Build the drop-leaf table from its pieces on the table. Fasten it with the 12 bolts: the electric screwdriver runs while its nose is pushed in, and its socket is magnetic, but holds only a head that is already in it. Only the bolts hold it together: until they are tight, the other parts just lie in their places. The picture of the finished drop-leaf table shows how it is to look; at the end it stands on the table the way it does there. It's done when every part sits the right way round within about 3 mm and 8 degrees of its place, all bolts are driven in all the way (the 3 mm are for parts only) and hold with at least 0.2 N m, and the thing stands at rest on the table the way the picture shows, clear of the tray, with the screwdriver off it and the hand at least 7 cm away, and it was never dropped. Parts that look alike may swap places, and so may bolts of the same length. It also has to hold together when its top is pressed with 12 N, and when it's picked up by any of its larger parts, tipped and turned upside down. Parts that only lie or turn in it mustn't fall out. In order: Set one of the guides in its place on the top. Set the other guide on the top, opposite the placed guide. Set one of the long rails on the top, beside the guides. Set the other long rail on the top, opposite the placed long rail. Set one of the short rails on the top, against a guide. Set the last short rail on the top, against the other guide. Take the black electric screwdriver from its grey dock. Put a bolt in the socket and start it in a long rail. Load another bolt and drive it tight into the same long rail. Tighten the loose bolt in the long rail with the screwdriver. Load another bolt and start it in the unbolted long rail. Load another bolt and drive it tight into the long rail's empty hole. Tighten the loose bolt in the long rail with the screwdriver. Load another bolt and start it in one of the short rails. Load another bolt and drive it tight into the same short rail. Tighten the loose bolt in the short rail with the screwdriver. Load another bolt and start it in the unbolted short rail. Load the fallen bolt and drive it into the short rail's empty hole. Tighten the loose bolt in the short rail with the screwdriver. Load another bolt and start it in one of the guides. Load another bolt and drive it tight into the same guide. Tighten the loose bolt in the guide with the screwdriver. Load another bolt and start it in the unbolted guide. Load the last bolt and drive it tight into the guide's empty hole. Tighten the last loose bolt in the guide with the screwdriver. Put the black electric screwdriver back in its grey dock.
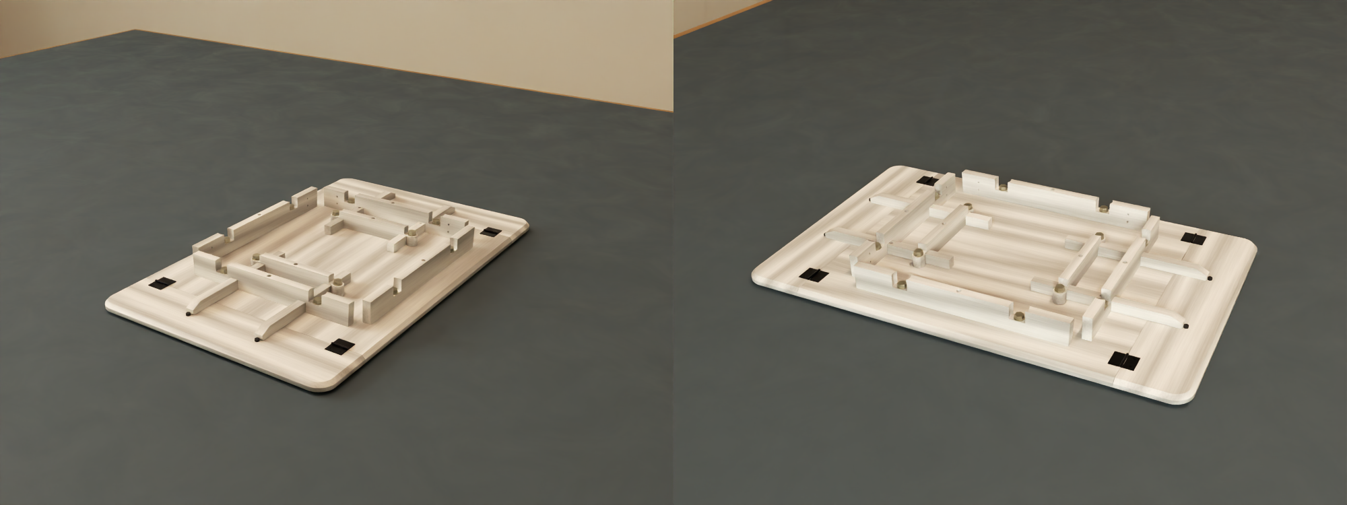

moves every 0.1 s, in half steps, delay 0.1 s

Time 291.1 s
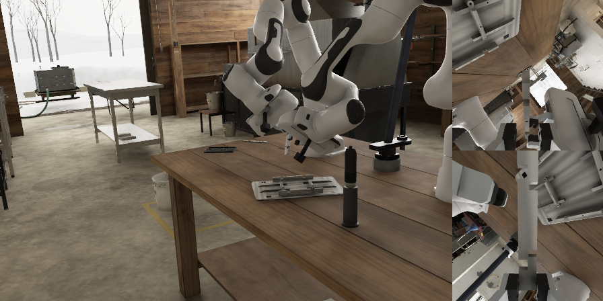C514 R554579625569572497438561550016e565478718 L553586607449543575423439483022e652473569

L488512521
L489510517
L491506514
L495504509
hold
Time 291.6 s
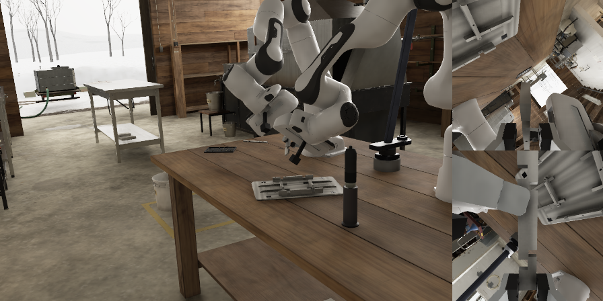C514 R554579625569572497438561550016e565478718 L550588611449543575423439483022e647475567

hold
L498500499502500501478
hold
hold
hold
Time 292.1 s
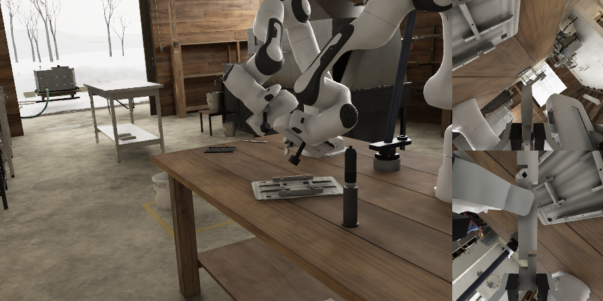C514 R554579625569572497438561550017e565478718 L550588611449542575423439482006e647476566

hold
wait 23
R500500500500500500515
hold
hold
hold
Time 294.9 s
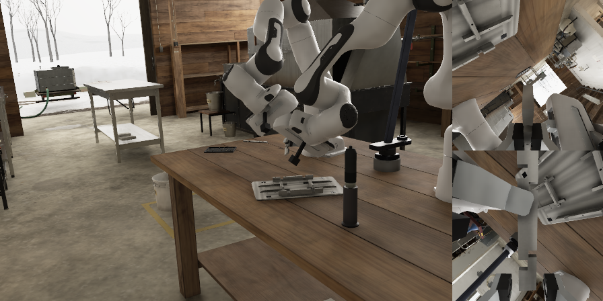C514 R554579625569572497438561550031e565478718 L550588611449542575423439482006e647476566

hold
R496494500
R489488500
R478478501
R471472504
R467468509504504500500
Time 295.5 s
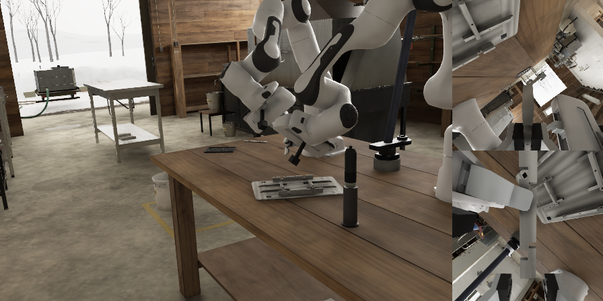C514 R551576625569572497438561550031e565478718 L550588611449542575423439482006e647476566

R469472521511510500500
R474484542518522502500
R479500563528532504500 L500500500499500497500
R484514584537542503500 L497504501497500497500
R488520596544550503500 L495512502493500491500
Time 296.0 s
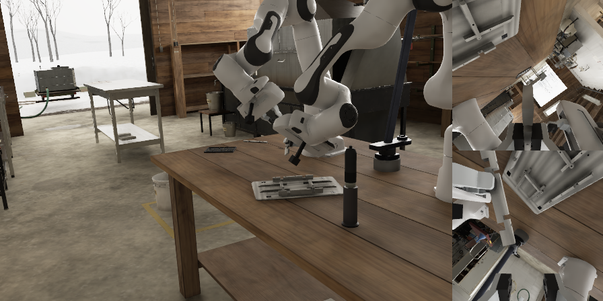C514 R544572636567574497449549570031e572474720 L550589611450543575422440483006e647476566

R490522601545554504500 L488526504484500479500
R492520597543552505500 L482538504477500470500
R492518586537544505500 L479544505472498466500
R493514572531538503500 L477546504469498463500
R493514566529536502500 L475546506469498463500
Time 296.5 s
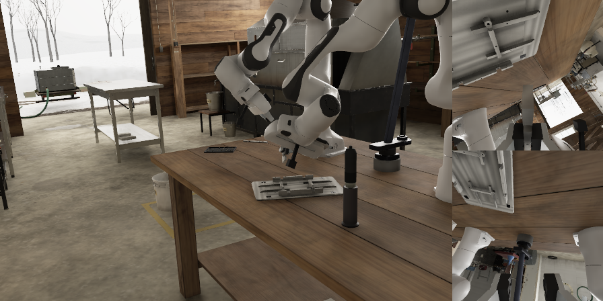C514 R541577661562578495489516598031e589470722 L546597612463566566410458492006e640479566

R493514566526534503500 L473548505468496465500e460524539
R493516566526534503500 L475548506468496467500e465522560
R493518570529538502500 L476548506467498469500
R491520582533546504500 L477550504469498469500e466532558
R491524593537552505500 L482556502472498473500
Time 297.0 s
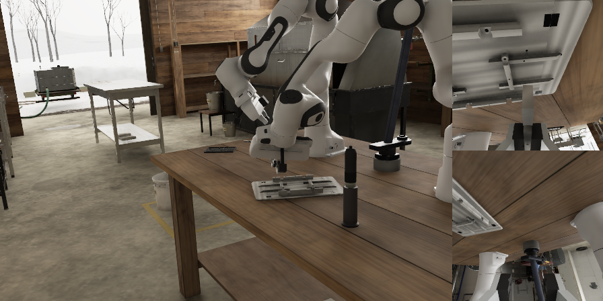C514 R539582680559581494524490596031e597469722 L539610613490589544401489498006e629486576

R491524599537558503500 L489552500479498482500
R490522601537558503500 L496548499488498491500
R490522601537558503500 L498540499
R490522601537558503500e510502489 L500534500
R490522601535560502500 L502524501
